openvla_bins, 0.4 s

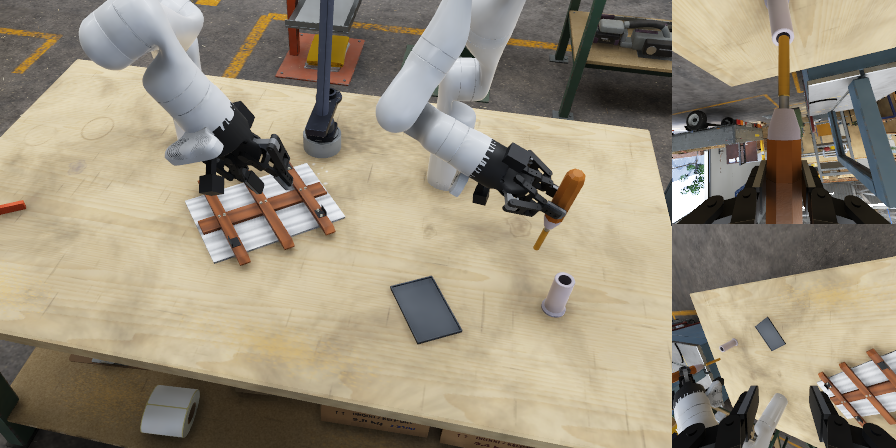R -105 -69 949, 48 53 70, -85 8 52, 50. L 371 -40 1049, 87 50 2, 41 -74 54, 30. Camera 1014, 0 -70 -71

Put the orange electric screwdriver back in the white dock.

128 128 128 128 128 128 149 168 152 148 100 110 96 0
